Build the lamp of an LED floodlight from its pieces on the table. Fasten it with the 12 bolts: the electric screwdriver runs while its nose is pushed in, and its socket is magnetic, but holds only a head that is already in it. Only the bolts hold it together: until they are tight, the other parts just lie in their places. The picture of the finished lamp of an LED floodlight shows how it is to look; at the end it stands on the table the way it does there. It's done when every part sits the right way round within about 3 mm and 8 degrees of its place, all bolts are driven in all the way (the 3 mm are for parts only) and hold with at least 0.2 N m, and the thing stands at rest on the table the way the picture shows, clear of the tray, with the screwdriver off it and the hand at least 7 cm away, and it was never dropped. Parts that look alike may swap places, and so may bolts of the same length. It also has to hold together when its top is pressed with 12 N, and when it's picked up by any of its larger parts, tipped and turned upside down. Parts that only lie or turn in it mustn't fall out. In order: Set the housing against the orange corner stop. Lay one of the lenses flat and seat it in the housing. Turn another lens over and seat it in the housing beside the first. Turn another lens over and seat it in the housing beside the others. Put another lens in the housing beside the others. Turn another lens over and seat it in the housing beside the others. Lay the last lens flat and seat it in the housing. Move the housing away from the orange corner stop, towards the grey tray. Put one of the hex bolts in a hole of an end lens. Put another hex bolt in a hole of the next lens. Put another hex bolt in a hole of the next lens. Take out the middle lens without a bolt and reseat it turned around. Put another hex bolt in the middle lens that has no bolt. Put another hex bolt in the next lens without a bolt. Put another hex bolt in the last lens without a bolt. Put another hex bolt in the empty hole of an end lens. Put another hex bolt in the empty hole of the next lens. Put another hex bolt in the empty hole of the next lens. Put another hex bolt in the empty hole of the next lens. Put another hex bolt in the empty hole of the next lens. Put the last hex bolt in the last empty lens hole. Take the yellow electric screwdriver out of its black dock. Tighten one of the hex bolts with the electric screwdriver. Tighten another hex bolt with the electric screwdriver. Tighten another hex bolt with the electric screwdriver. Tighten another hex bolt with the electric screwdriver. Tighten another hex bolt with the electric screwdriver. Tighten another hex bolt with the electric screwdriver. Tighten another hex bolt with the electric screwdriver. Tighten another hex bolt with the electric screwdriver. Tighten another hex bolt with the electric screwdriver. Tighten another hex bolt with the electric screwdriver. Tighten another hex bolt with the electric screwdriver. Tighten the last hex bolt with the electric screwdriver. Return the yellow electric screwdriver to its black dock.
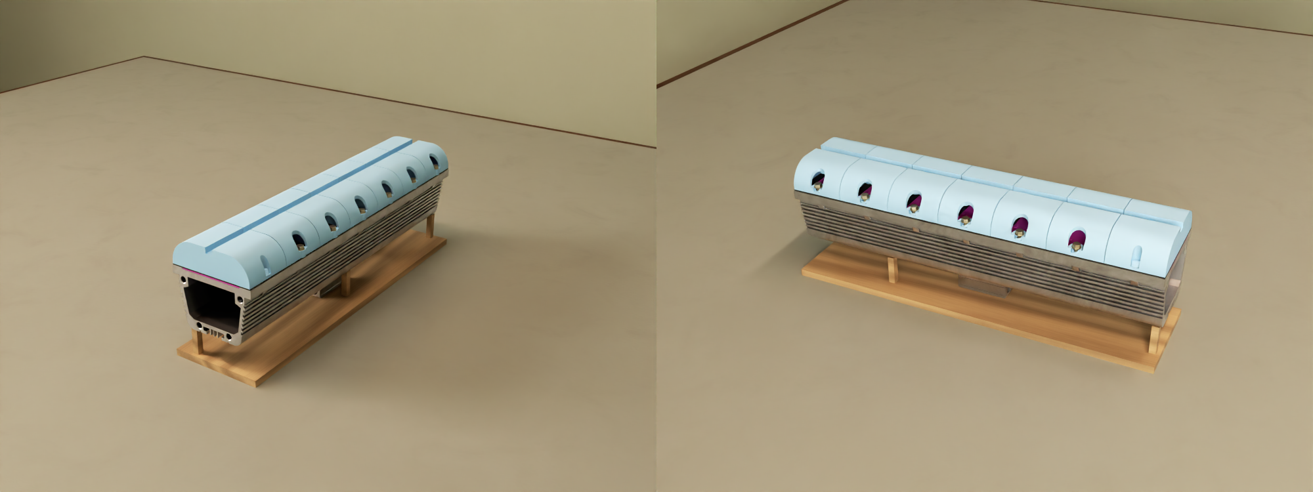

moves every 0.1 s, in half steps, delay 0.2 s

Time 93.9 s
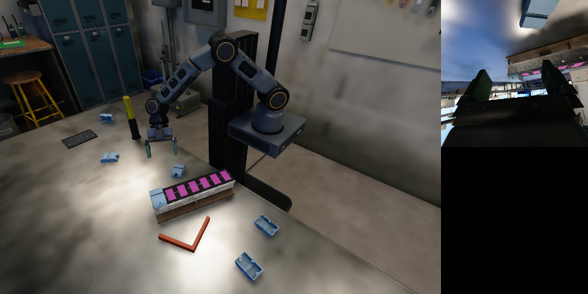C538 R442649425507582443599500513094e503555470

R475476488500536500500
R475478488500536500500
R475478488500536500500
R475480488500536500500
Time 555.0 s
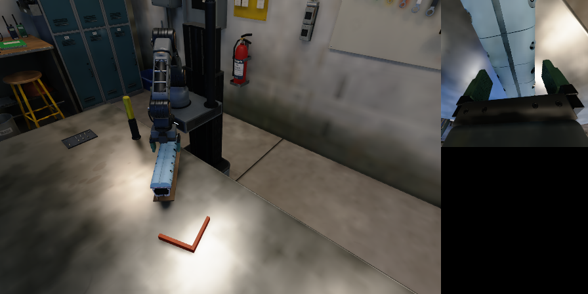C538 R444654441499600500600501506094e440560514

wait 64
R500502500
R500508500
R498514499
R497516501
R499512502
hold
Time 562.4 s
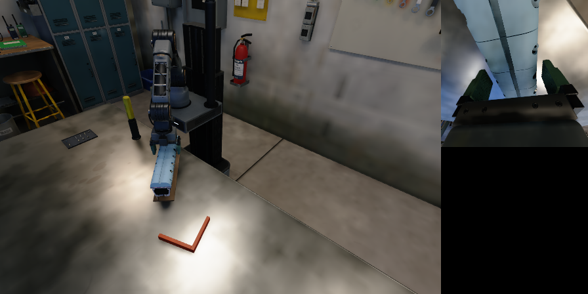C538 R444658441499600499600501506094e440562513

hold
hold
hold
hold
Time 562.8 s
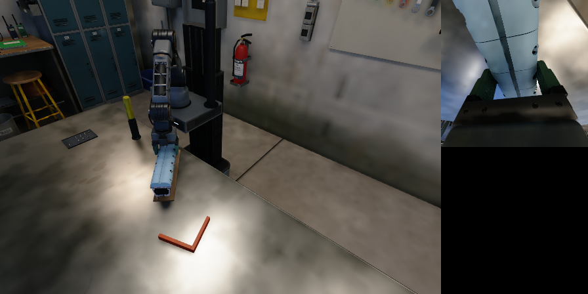C538 R444658441499600499600501506076e440561513

hold
hold
hold
hold
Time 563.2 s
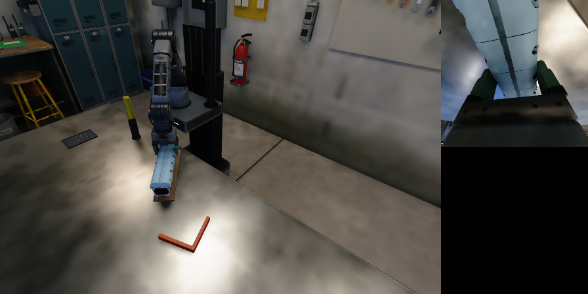C538 R444658441499600499600501506076e440561513

hold
hold
hold
hold
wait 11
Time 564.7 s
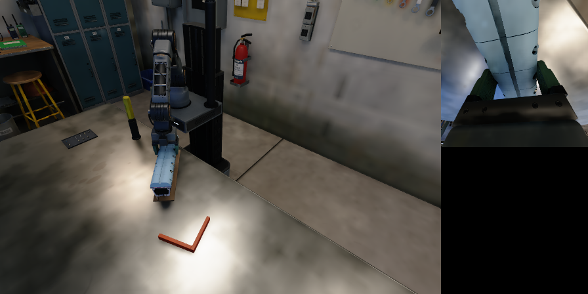C538 R444658441499600499600501506076e440561513

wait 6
R500498500
R500496500
R500494500
R500494500
R500492500
R500490500
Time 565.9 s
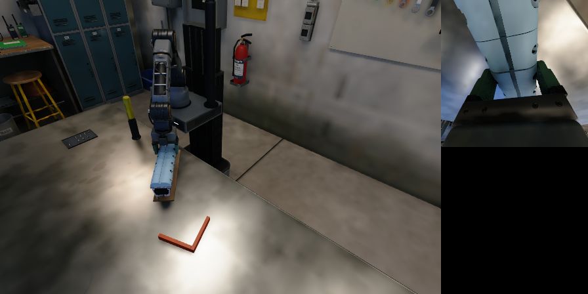C538 R444657441499600499600501506076e440561513

R500488500
R500488500
R500486500
R500486500
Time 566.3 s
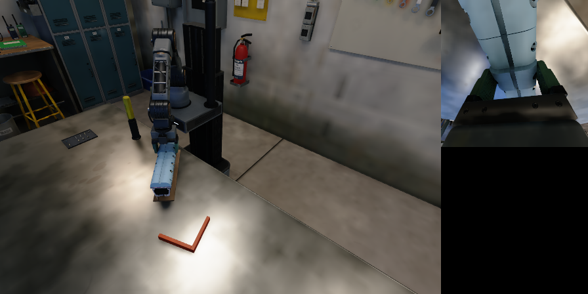C538 R444655441499600499600501506076e440560514

R500486500
R500486500
R500488500
R498488499
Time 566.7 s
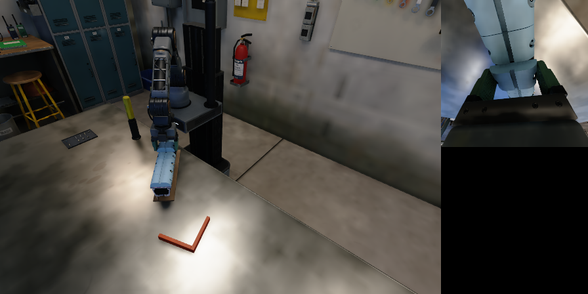C538 R444652441499600499600501506076e440559515

hold
hold
hold
hold
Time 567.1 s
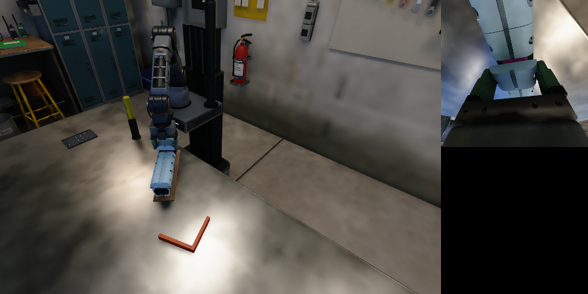C538 R444650441499600499600501506076e439559516

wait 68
R496496502500496500500
R492492502500492500500
R483484503500482500500
R476478503500474500500
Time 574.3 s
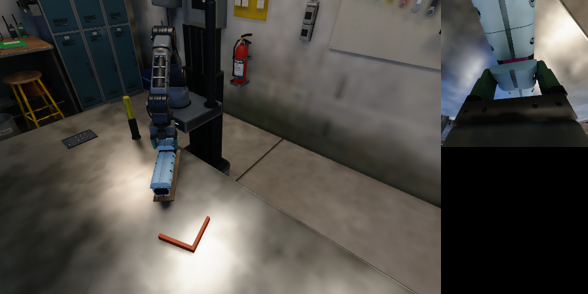C538 R443649442499600499600501509076e439559516

R471478507500468500500
R469484506500466500500
R468490505500464500500
R465496506500464500500
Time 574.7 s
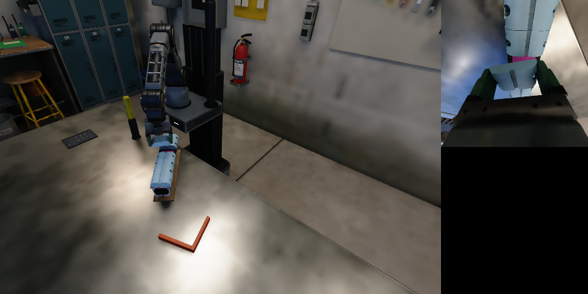C538 R437645443500600499595501532076e437557519

R465500506500466500500
R465502506500464500500
R468506505500464500500
R467510507499464502500
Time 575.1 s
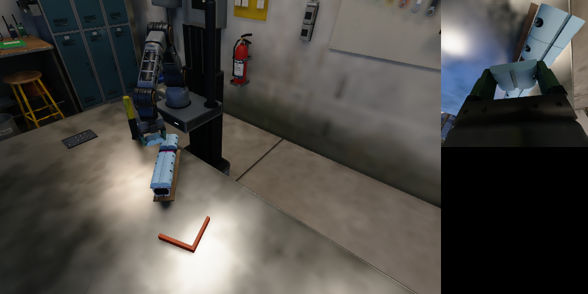C538 R429644444500600499582501557076e434556520

R467514507499464502500
R467518507500464500500
R465522506500464500500
R465524506500464500500
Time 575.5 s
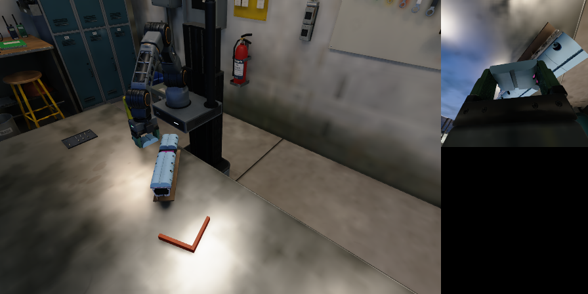C538 R422647445500600499563501577076e431557519

R467528507500464500500
R467532507500464500500
R467534507500464500500
R467538507500464500500
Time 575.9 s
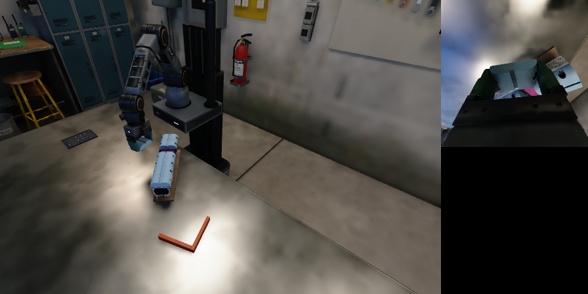C538 R414654446501600499539501592076e427558517

R467544507500464500500
R467552507500464500500
R468556505500466500500
R471558504499468502500
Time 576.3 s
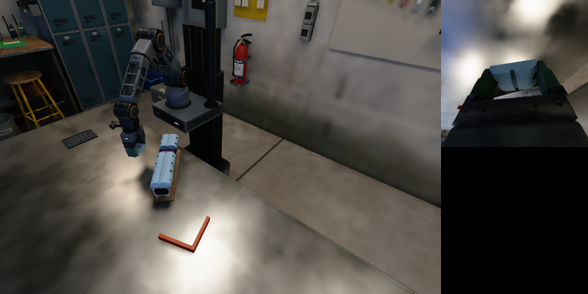C538 R407664448501600500512500599076e423563513

R479552503499478502500
R489546502500488500500
R496532502
R500520500
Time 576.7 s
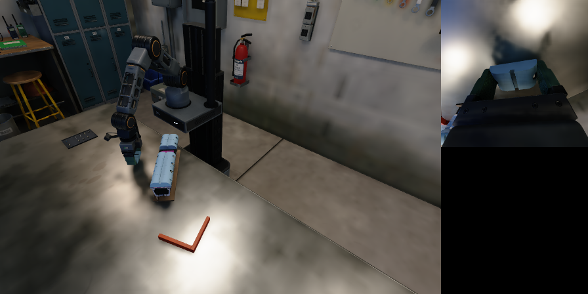C538 R402676449501600500495500600076e420568508

R500510500
hold
hold
R500500500500500500500
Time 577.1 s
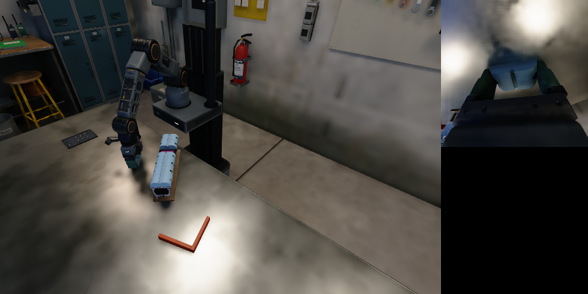C538 R402678449501600500494500600076e419570507

hold
hold
hold
hold
R500500500500500500518
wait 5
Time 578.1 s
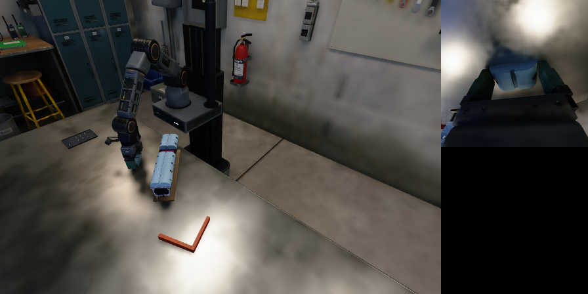C538 R402678449501600500494500600094e419570507

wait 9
R500494500
R500482500
R499470502500502500500
R499464502500508500500
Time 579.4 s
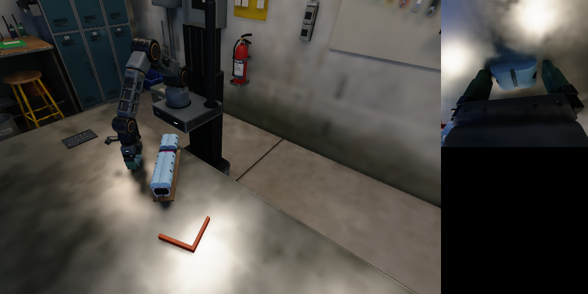C538 R402677448501600500494501600094e419569508

R500468500500516500500
R500480500500526500500
R500490500500534500500
R500494500500538500500
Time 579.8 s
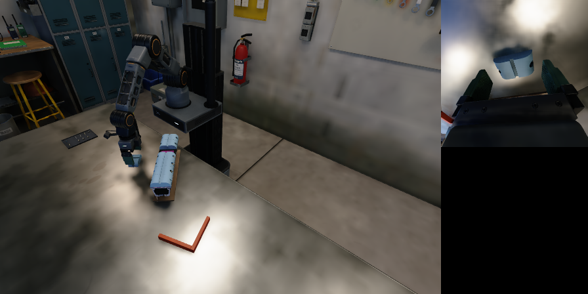C538 R402670449501600499507501600094e420565511

R500494500500538500500
R500496500500536500500
R500496500500536500500
R500496500500536500500
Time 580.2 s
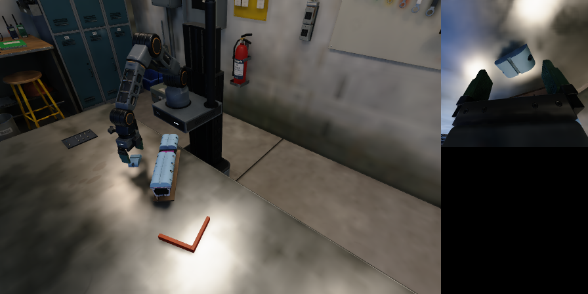C538 R402669449501600499535501594094e421565512

R500496500500538500500
R500498500500538500500
R500498500500536500500
R500496500500536500500
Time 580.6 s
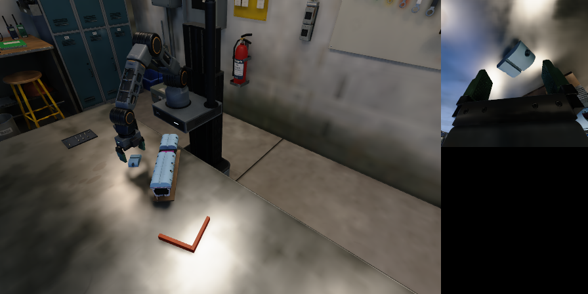C538 R402668449500600498560501580094e421564512

R500496500500536500500
R500498500500536500500
R500500500500538500500
R500498500500538500500
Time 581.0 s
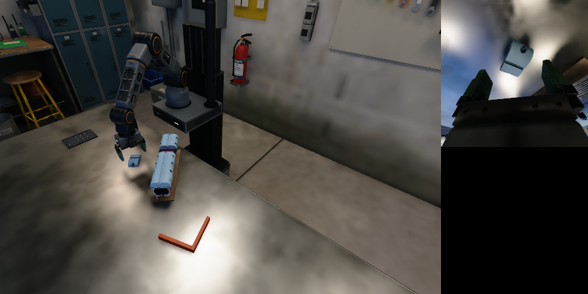C538 R402668449500600498580501560094e421564512

R500498500500536500500
R500498500500536500500
R500500500501538498500
R500500500501536498500
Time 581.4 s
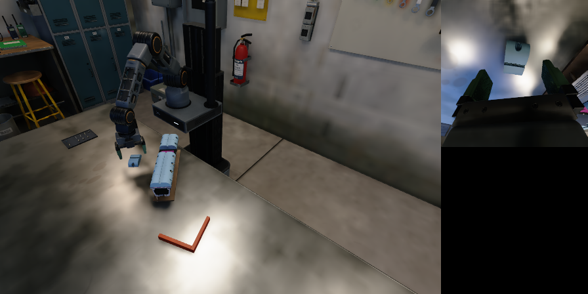C538 R402667449499600498594501534094e421564513

R499500502500536500500
R499498502500536500500
R500498500500538500500
R500500500500538500500
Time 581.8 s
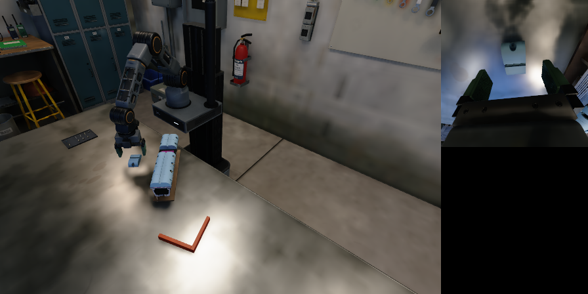C538 R402667449500600499600501507094e421564513

R500502500500536500500
R500500500500536500500
R500500500500536500500
R500500500500538500500
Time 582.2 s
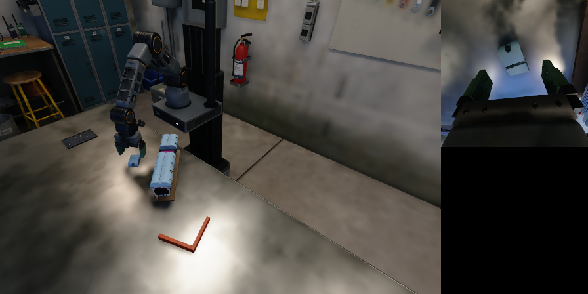C538 R402667449499600499597501478094e421564512

R500502500500538500500
R500502500500536500500
R500502500500536500500
R500502500500536500500
